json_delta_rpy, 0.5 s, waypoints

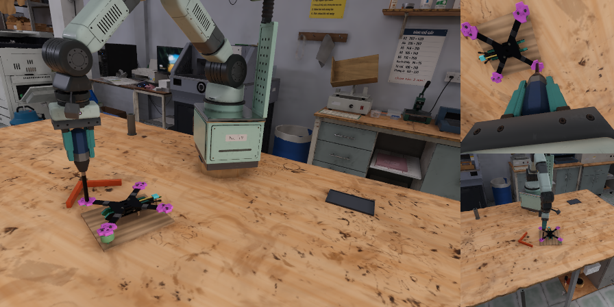R 444 266 954, 2 -5 -100, 94 34 0, 34. Camera 286 953 1220, -29 -88 -37, -96 29 7

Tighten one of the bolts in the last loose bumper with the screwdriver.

{"arm": {"position": {"x": 3.3, "y": -6.8, "z": -4.1}, "rotation": {"roll": 2.4, "pitch": 1.3, "yaw": 0.0}, "grip": 0.26}}
